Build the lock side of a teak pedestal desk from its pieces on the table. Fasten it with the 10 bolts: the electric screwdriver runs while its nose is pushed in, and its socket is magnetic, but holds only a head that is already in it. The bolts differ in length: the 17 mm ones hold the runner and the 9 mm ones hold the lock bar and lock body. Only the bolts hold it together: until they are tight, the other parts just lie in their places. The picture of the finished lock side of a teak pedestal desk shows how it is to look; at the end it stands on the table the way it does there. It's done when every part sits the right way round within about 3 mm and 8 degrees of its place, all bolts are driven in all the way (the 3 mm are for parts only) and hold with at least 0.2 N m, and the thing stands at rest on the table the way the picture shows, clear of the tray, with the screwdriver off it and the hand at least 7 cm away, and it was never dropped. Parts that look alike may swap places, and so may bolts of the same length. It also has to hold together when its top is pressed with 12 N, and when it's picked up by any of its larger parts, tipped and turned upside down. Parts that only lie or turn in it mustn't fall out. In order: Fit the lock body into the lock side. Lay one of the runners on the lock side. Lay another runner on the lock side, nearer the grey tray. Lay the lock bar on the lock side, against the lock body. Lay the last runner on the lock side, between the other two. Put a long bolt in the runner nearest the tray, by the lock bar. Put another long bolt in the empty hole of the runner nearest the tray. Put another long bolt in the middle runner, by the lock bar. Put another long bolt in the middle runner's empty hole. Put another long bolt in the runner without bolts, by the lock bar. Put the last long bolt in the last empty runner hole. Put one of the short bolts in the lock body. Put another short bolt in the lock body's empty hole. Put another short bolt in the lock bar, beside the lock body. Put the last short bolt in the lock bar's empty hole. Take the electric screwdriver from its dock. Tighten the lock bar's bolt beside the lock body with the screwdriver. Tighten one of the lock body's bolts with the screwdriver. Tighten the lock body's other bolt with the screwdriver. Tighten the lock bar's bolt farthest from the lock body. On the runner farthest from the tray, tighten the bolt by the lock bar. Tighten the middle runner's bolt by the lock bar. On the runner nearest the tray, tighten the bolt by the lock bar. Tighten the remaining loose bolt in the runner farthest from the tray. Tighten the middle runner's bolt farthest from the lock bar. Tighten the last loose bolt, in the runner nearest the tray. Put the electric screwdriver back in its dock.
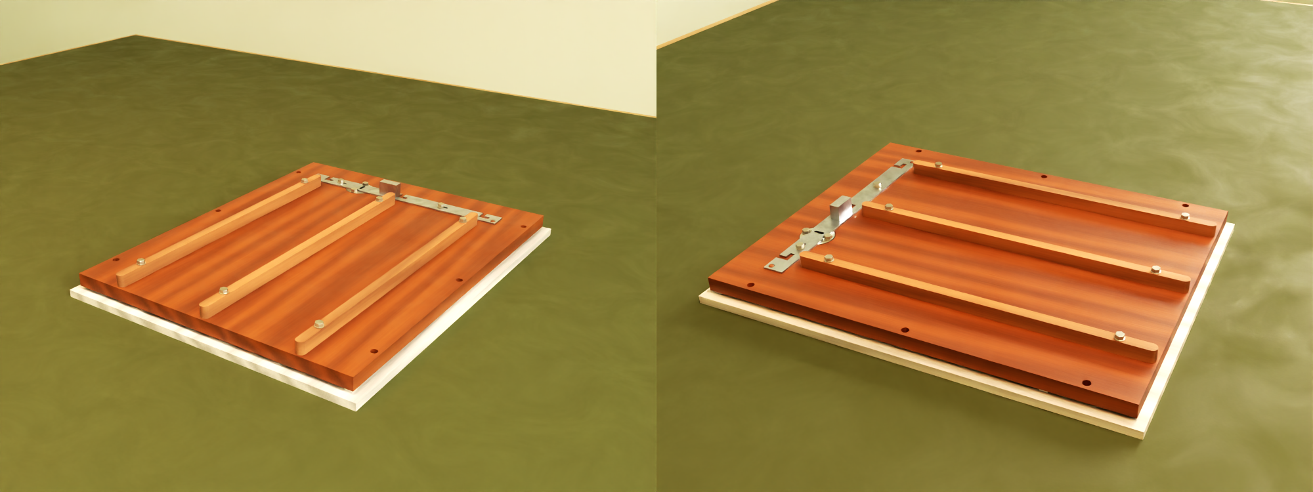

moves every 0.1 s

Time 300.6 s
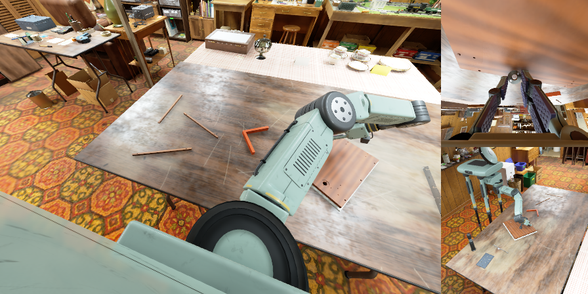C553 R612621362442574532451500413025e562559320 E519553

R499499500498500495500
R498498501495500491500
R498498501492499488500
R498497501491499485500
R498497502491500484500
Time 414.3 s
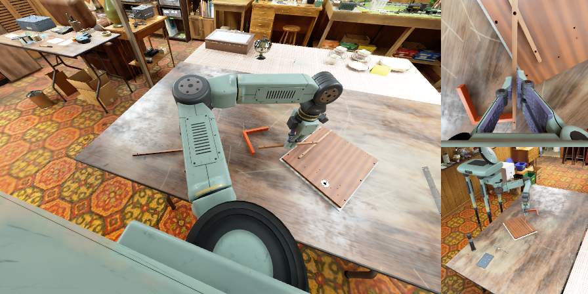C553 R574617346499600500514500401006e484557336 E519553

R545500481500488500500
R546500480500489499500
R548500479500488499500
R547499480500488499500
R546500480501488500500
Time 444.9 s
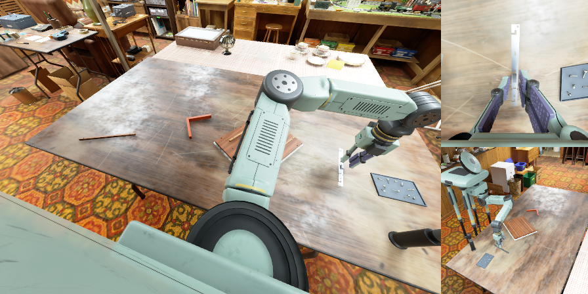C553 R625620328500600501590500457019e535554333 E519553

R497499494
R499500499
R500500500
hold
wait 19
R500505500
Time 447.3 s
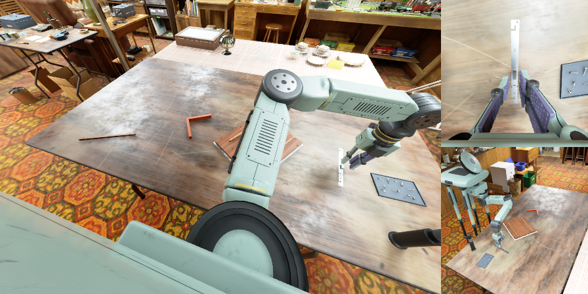C553 R624620327500600500590500457019e535553333 E519553

R499513500
R499518500
R500517500500501500500
R501512500
hold
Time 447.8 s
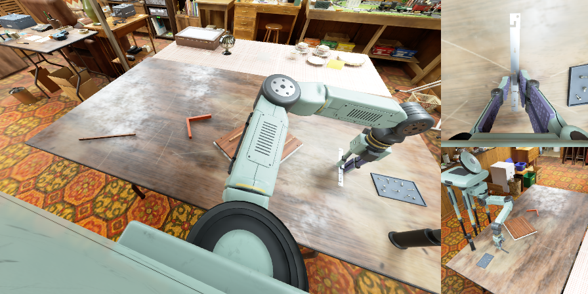C553 R624628327500600500590500456019e535557334 E519553

R500501500
hold
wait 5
R500500500500500500481
hold
hold
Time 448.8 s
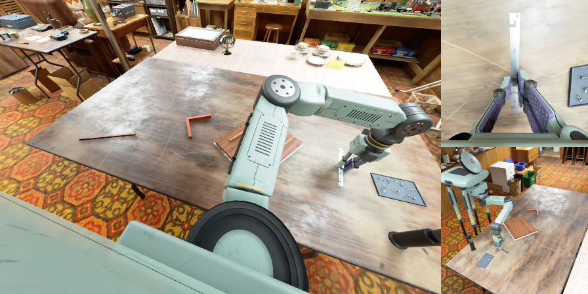C553 R624628327500600500590500456009e535557334 E519553

hold
hold
hold
hold
hold
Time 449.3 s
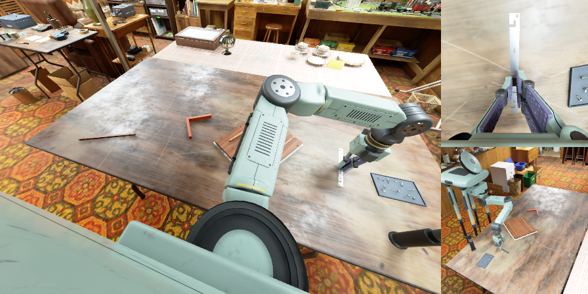C553 R624628327500600500590500456007e535557334 E519553

hold
hold
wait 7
R500496500
R501491500
R500483500
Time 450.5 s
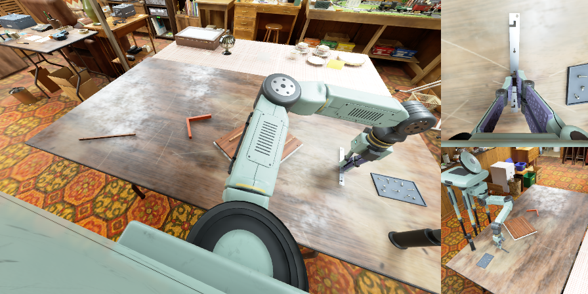C553 R625625327500600500590500456007e535556334 E519553

R498476500500499500500
R489476501500496500500
R477483503500493500500
R465491505499490500500
R455495506499486500500e456494508
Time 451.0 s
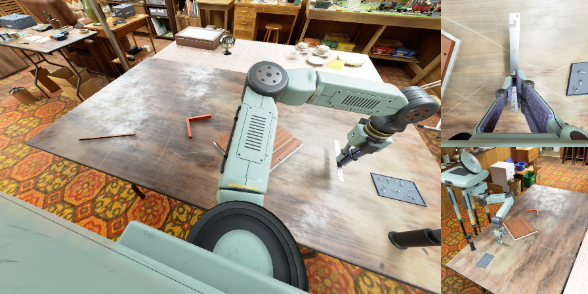C553 R613616329500600500595500467007e526550335 E519553

R451498505499485501500
R451500504499485501500
R451501504500485501500
R451502504500485501500
R451502505499485501500
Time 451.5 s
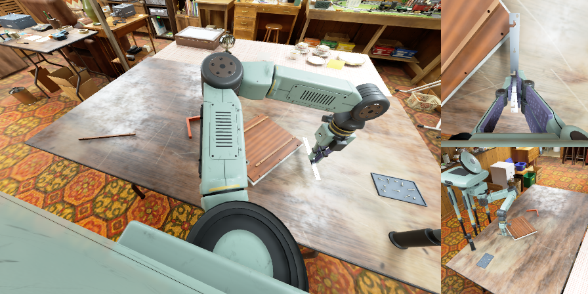C553 R587616330500600500600500495007e500546336 E519553

R452501505499484501500
R451500505499484500500
R450500504500485500500
R450501505500485501500e452498484
R451501505499485501500
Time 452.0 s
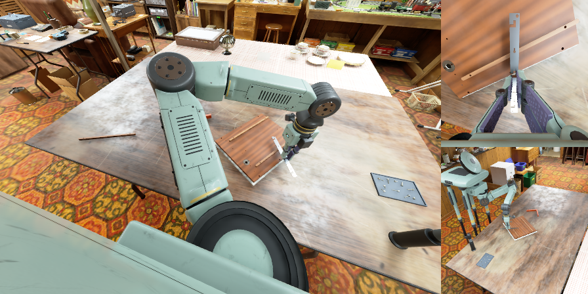C553 R561617333500600500597500523007e474543329 E519553

R451502505499485501500e453514482
R450502505500484501500e452518479
R450502505500484501500
R452501504500485501500
R453501504500486500500
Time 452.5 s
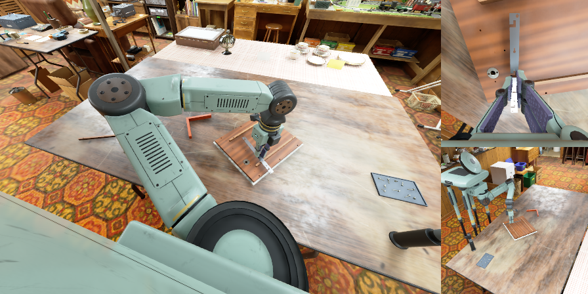C553 R535617334500600500587500549007e449547315 E519553

R454501504500486500500
R465504504499489501500
R477508504499493501500
R489510503500496501500
R496508501
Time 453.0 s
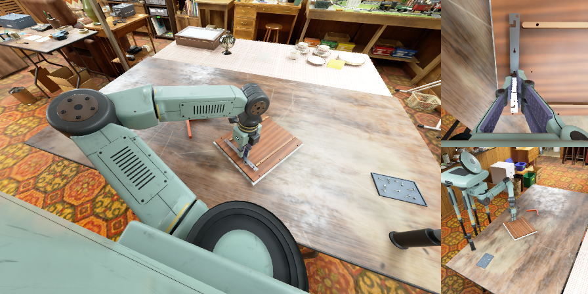C553 R521621336500600499579501562007e438548304 E519553

R499505500
hold
hold
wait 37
R500502501
R500503501
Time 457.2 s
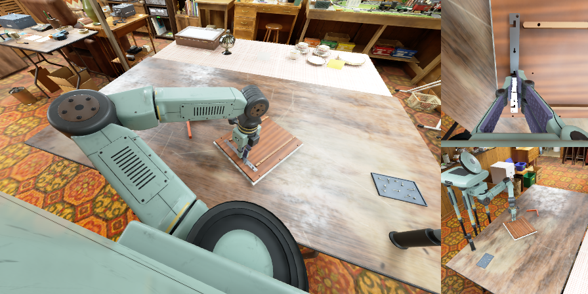C553 R521622336500600499579500562007e438549304 E519553

R500503500
R500502500
R500502500
R500500500
hold
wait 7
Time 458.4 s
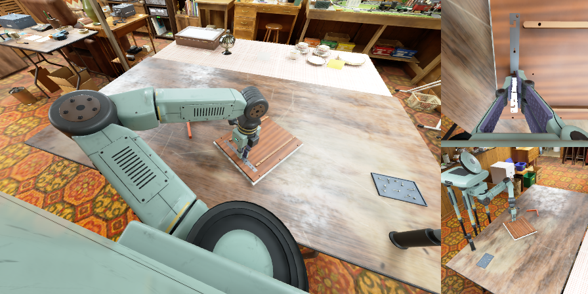C553 R521622336500600499579501562007e438549304 E519553

R500500500500500500514
R500500500500500500509
hold
hold
hold
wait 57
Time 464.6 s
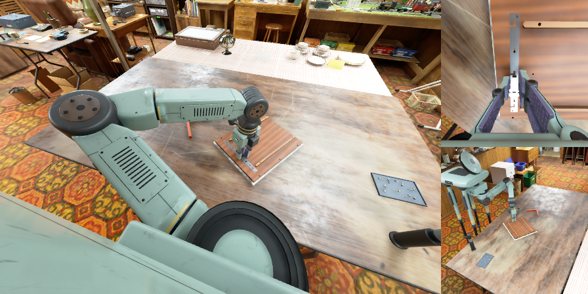C553 R521622336500600499579501562016e438549304 E519553

R500497500
R500483500
R501470500
R501477500
R500492500
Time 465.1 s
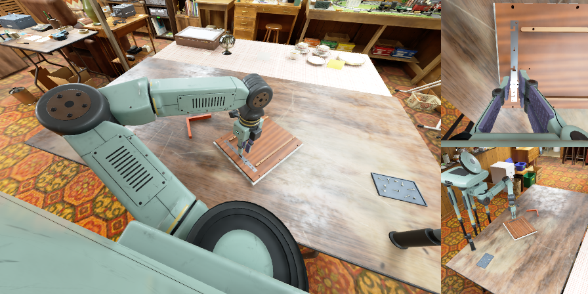C553 R521614336500600500579500562016e438545302 E519553

R500500500
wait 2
R500500500
hold
B500502500
B500508500
B500516501
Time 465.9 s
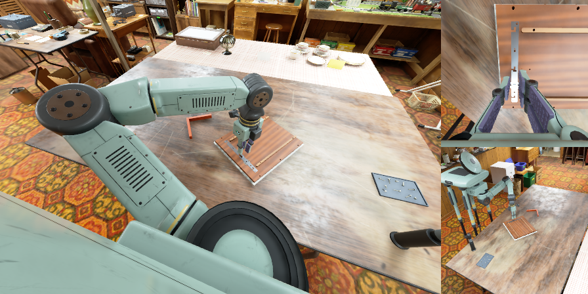C553 R521614336500600499579501562016e438545302 E519553

B500525501
B500532501
B500535501
B500533502
B500528501
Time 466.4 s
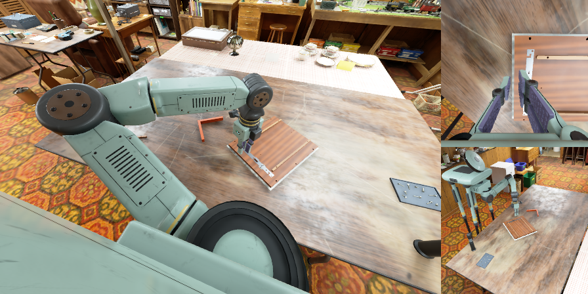C553 R521614336500600499579500562016e438545302 E519553

B500520501
B499510500
hold
hold
hold
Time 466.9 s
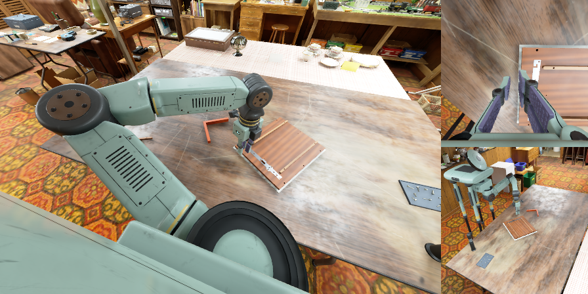C553 R521614336500600499579500562016e438545302 E519553

hold
hold
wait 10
R500500500500500500504
R495500501500502500500
R489501502500505500500
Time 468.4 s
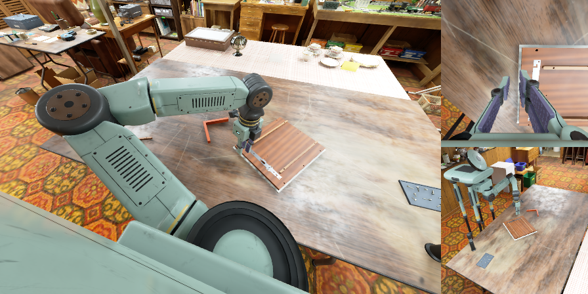C553 R520614336500600499579501561021e438545302 E519553

R477501504500511500500
R465502507500518500500
R455502509500522500500
R452502509500524500500
R449501510500525500500
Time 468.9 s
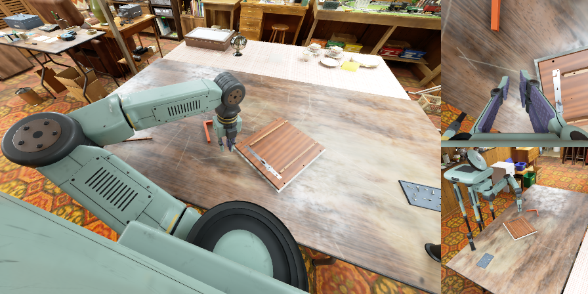C553 R502614340500600500594500533020e427552289 E519553

R448501510500525501500
R449501511500525501500
R450502512500525501500
R452503512500525500500
R451504511500525500500
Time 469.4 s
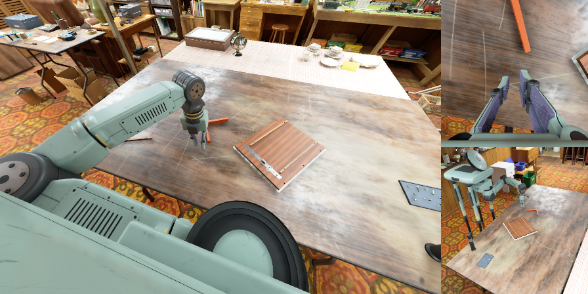C553 R475615346500600499599500488020e420559274 E519553

R451503510500525501500
R450501510501525501500
R452500511501525500500e496511488
R451501512500525501500
R450502512500525501500
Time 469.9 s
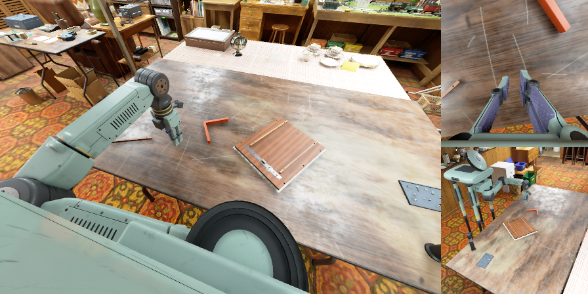C553 R449616351500600500584499445020e418565266 E519553

R448502512500525501500
R448501511501525501500
R449501511501525501500
R449501511500525501500
R449501511500525500500
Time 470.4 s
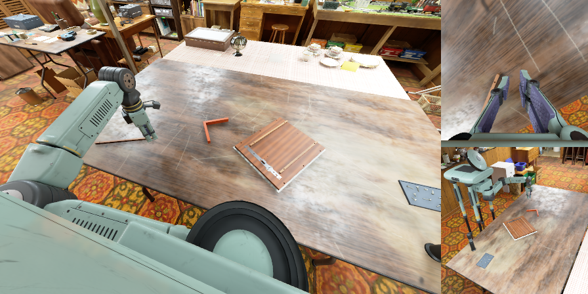C553 R421617357500600500551500414020e417567267 E519553

R452501510501524500500
R453501509501524501500
R463501508500520501500
R474501507500514501500
R486501504501508501500
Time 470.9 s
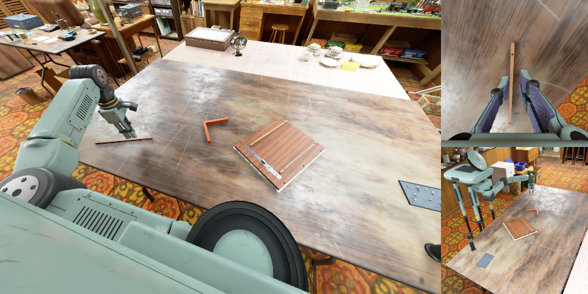C553 R400618360501600499516499401020e419567273 E519553

hold
hold
hold
hold
hold
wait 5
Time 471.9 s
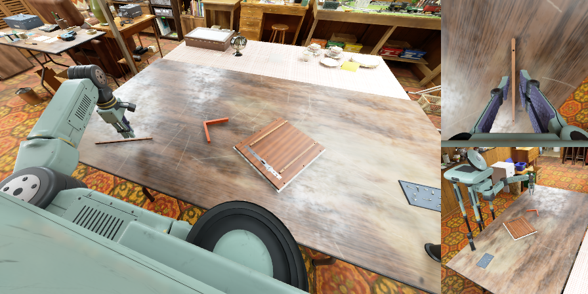C553 R399618361500600500514500401020e419567273 E519553

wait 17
R497502500
R492505500
R483509499
R475514498
R474516497
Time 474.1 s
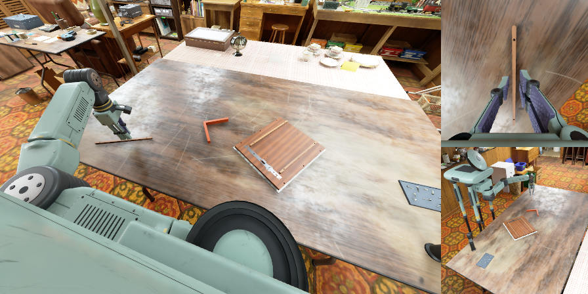C553 R392621360500600500514500401020e419568274 E519553

R479517498
R487514500
R495511501
R499506500
hold
